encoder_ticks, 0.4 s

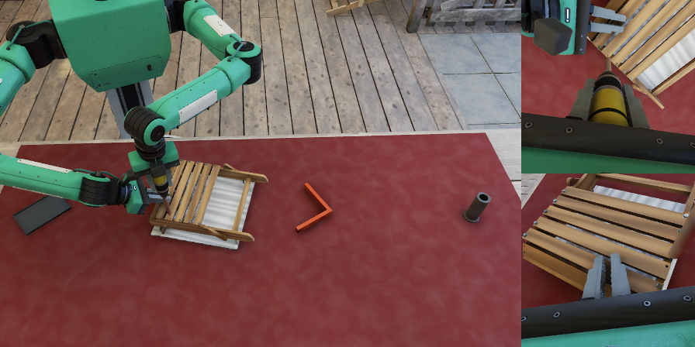R joints 81 41 -98 99 -55 34 -57, 590 -27 95, 2 82 -57, 100 -3 0, 8. L joints 96 8 -85 69 -87 98 -119, 659 -34 244, 0 0 -100, 3 100 0, 34. Torso joints 558. Base. Camera 1401 -94 1136, -58 27 -77, 41 91 1
2966,2512,930,3171,1426,2434,1396,8,3141,2133,1086,2837,1062,3160,692,34,558,0,0,2048

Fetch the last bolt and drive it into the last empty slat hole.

2964,2511,928,3170,1425,2433,1396,9,3137,2134,1084,2841,1059,3156,694,0,558,0,0,2048
